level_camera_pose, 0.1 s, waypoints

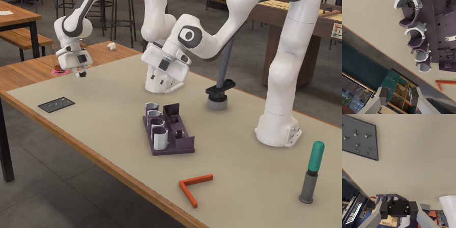R -419 764 1874, 39 84 -38, 47 18 86, 33. L -30 633 1524, -45 85 -29, 89 38 -26, 34. Camera 888, 2 46 89, 100 -4 0
R395691718539584462547518586033 L493658631455585471589538474034

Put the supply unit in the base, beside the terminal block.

R408689698561566457524537590027 L475661641449580468582532452034
